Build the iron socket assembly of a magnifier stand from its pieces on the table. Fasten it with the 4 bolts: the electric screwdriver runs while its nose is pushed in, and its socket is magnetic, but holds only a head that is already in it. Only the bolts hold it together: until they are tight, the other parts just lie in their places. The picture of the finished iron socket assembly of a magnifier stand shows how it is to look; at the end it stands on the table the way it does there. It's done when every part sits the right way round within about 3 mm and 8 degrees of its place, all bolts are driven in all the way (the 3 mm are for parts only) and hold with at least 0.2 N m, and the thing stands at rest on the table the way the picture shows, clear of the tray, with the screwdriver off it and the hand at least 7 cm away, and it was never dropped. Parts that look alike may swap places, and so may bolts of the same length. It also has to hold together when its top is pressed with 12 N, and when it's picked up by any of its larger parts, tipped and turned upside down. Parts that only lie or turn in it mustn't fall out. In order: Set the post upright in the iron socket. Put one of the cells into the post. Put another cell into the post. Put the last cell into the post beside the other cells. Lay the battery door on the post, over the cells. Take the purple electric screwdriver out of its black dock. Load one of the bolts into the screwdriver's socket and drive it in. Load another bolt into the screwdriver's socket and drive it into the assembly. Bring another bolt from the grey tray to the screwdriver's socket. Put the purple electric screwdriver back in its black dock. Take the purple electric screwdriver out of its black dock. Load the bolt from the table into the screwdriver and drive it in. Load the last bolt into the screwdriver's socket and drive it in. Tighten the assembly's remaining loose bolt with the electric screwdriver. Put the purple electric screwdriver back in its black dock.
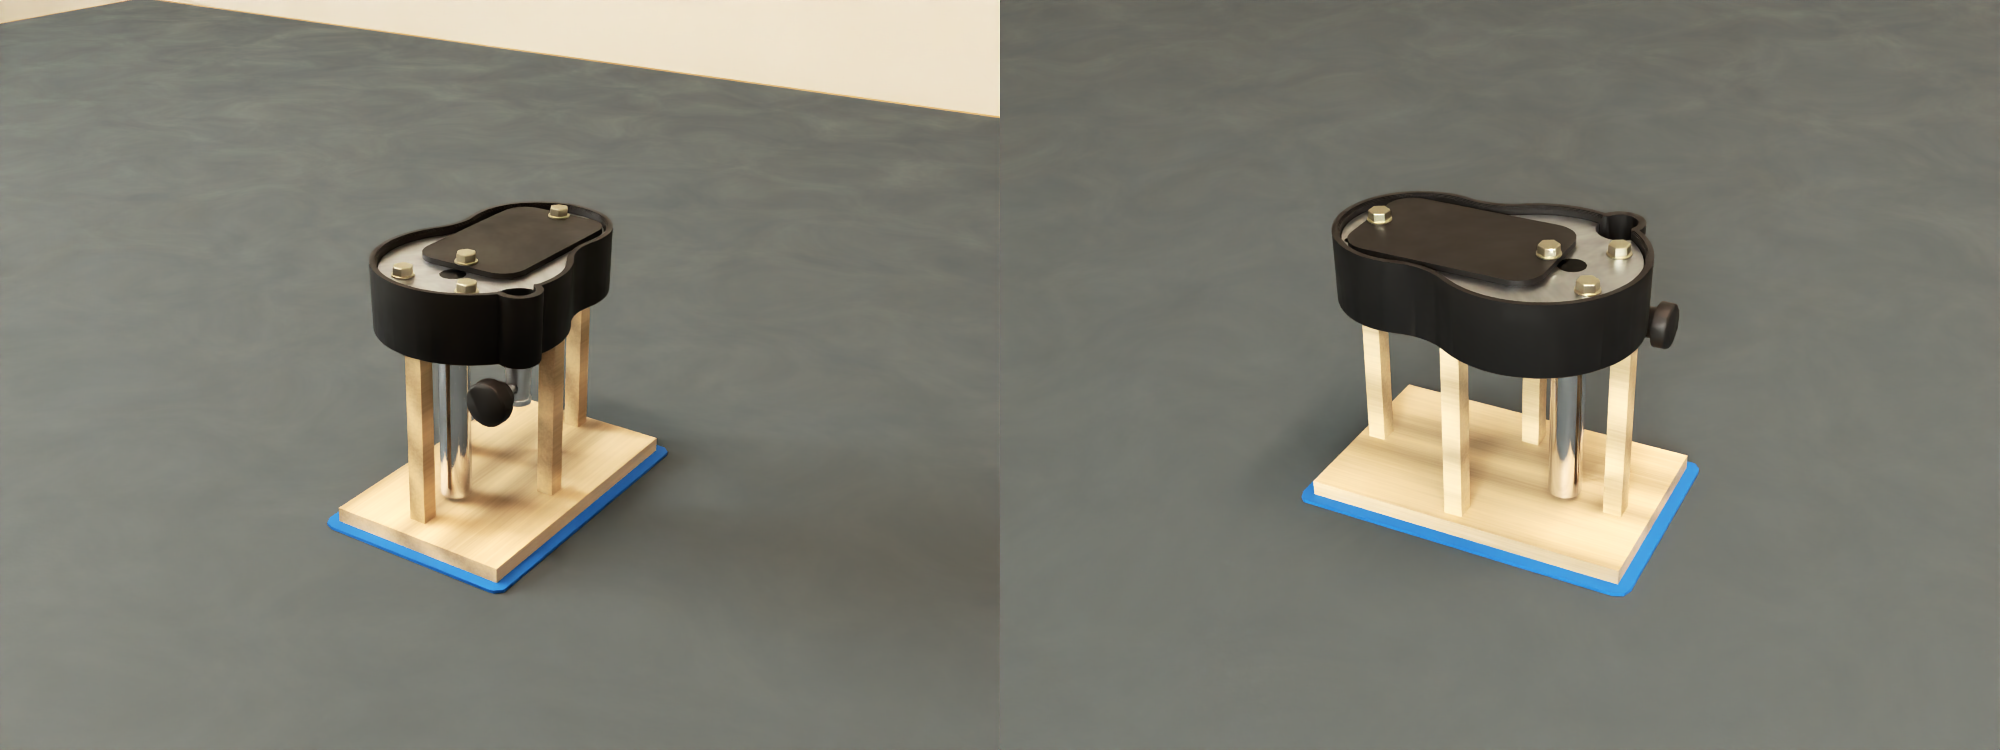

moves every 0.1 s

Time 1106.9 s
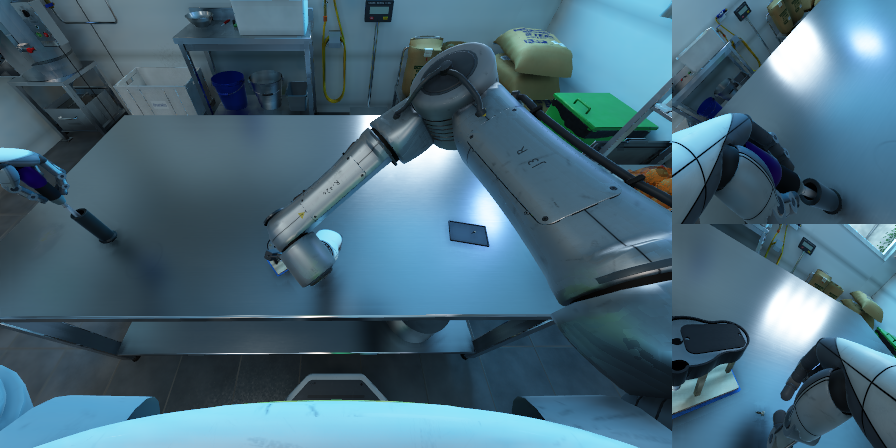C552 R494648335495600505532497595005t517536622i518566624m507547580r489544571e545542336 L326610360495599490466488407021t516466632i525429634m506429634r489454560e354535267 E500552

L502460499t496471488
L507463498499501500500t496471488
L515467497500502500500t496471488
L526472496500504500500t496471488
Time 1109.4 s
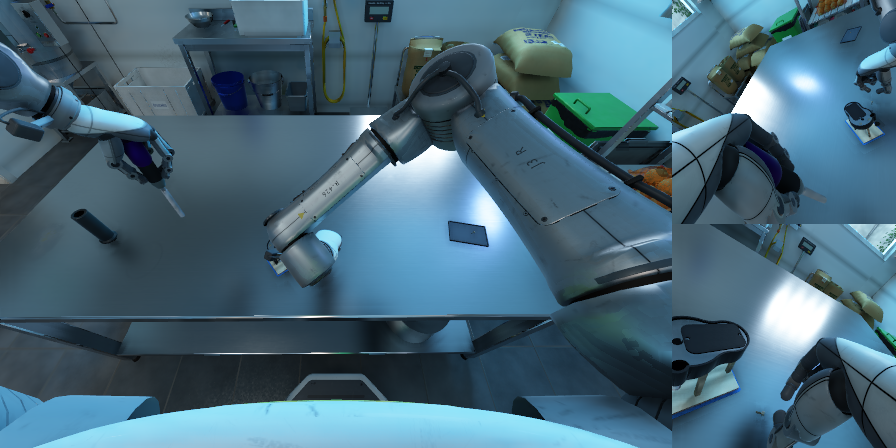C552 R494649335495600505532497595005t517536622i518566624m507547580r489544571e545542336 L408587349491599494430490429021t516467632i525429634m506430634r489454560e355521261 E500552

Lt493472488
Lt493472488
Lt493472488
Lt493472488
Lt493472488
Lt493472488
Lt492472488
Lt492472488
Lt492472488
Lt492472488
Lt492472488
Lt492472488
Lt492472488
Lt492472488
Lt492472488
Lt491472488
Lt491472488
Lt491472488
Lt491472488
Lt491472488
Lt491472488
Lt491472488
Lt491472488
Lt491472488
Lt491472488
Lt491472488
Lt491472488
Lt491472488
Lt491472488
Lt491472488
Lt491472488
Lt491472488
Lt491472488
Lt491472488
Lt491472488
Lt491472488
Lt491472488
Lt491472488
Lt491472488
Lt491472488
Lt491472488
Lt491472488
Lt491472488
Lt491472488
Lt491472488
Lt491472488
Lt491472488
Lt491472488
Lt491472488
Lt491472488
Lt491472488
Lt491472488
Lt491472488
Lt491472488
Lt491472488
Lt491472488
Lt491472488
Lt491472488
Lt491472488
Lt491472488
Lt491472488
Lt491472488
Lt491472488
Lt491472488
Lt491472488
Lt491472488
Lt491472488
Lt491472488
Lt491472488
Lt491472488
Lt491472488
Lt491472488
Lt491472488
Lt491472488
Lt491472488
Lt491472488
Lt491472488
Lt491472488
Lt491472488
Lt491472488
Lt491472488
Lt491472488
Lt491472488
Lt491472488
Lt491472488
Lt491472488
Lt491472488
Lt491472488
Lt491472488
Lt491472488
Lt491472488
Lt491472488
Lt491472488
Lt491472488
Lt491472488
Lt491472488
Lt491472488
Lt491472488
Lt491472488
Lt491472488
Lt491472488
Lt491472488
Lt491472488
Lt491472488
Lt491472488
Lt491472488
Lt491472488
Lt491472488
Lt491472488
Lt491472488
Lt491472488
Lt491472488
Lt491472488
Lt491472488
Lt491472488
Lt491472488
Lt491472488
Lt491472488
Lt491472488
Lt491472488
Lt491472488
Lt491472488
Lt491472488
Lt491472488i498517493
Lt491472488
Lt491471488
Lt491471488i498516494
Lt491471488
Lt491471488
Lt491471488m500512495
Lt491471488
Lt491471488
Lt491471488
Lt491471488
Lt491471488
Lt491471488
Lt491471488
Lt491471488
Lt491471488
Lt491471488
Lt491471488
Lt491471488
Lt491471488
Lt491471488
Lt491471488
Lt491471488
Lt491471488
Lt491471488
Lt491471488
Lt491471488
Lt491471488
Lt491471488
Lt491471488
Lt491471488
Lt491471488
Lt491471488
Lt491471488
Lt491471488
Lt491471488
Lt491471488
Lt491471488
Lt491471488
Lt491471488
Lt491471488
Lt491471488
Lt491471488
Lt491471488
Lt491471488
Lt491471488
Lt491471488
Lt491471488
Lt491471488
Lt491471488
Lt491471488
Lt491471488
Lt491471488
Lt491471488
Lt491471488
Lt491471488
Lt491471488
Lt491471488
Lt491471488
Lt491471488
Lt491471488
Lt491471488
Lt491471488
Lt491471488
Lt491471488
Lt491471488
Lt491471488
Lt491471488
Lt491471488
Lt491471488
Lt491471488
Lt491471488
Lt491471488
Lt491471488
Lt491471488
Lt491471488
Lt491471488
Lt491471488i497517494
Lt491471488
Lt491471488
Lt491471488
Lt491471488
Lt491471488
Lt491471488
Lt491471488
Lt491471488
Lt491471488
Lt491471488
Lt491471488
Lt491471488
Lt491471488
Lt491471488
Lt491471488
Lt491471488
Lt491471488
